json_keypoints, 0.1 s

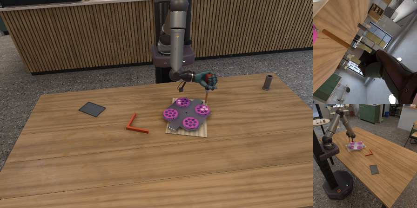R 512 210 200, 75 64 -16, -65 76 -5, 0, tips 36 62 104, 20 35 72, 6 33 71, -9 31 66, -22 31 62. Base. Camera 1455 -187 877, -78 5 -62, 10 99 -4
{"arm": {"points": [421.4, 133.8, 219.2, 518.3, 202.7, 200.1, 505.3, 217.8, 199.2], "thumb": [35.8, 61.6, 103.5], "index": [19.6, 34.5, 72.1], "middle": [5.6, 33.4, 70.8], "ring": [-9.0, 30.6, 65.6], "little": [-21.8, 30.5, 61.5]}, "base": [0.0, 0.0, 0.000]}

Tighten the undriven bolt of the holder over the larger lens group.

{"arm": {"points": [425.5, 132.1, 215.7, 522.4, 200.7, 195.7, 509.4, 215.9, 194.6], "thumb": [34.6, 64.3, 102.1], "index": [19.6, 46.5, 57.1], "middle": [5.5, 43.5, 57.9], "ring": [-9.5, 40.8, 52.4], "little": [-20.1, 40.0, 48.2]}}
